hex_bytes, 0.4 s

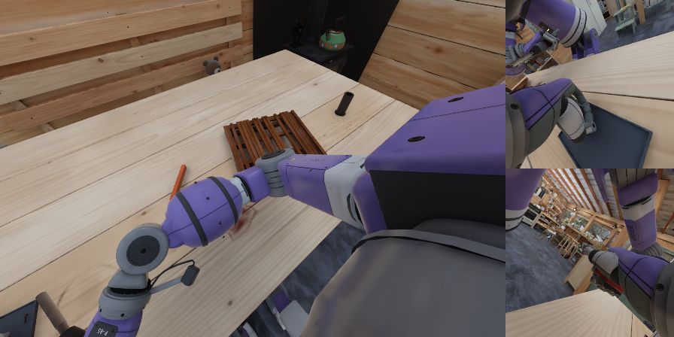R -203 394 -140, -13 81 -57, -16 -59 -79, 0, tips 67 94 80, 21 33 69, 5 34 69, -11 32 66. L -495 481 -105, 7 100 -1, -99 7 9, 0, tips 18 -41 105, 19 -54 107, 7 -45 63, -10 -43 56. Base. Head -38 55. Camera 485, 0 82 58, 100 0 0

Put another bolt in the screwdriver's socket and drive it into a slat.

800800800800800800FFF8008008008008008008008008008008008008007FC7CD800800800FFF8017DF7F27FC8287F78007FD811800800800800800800800800
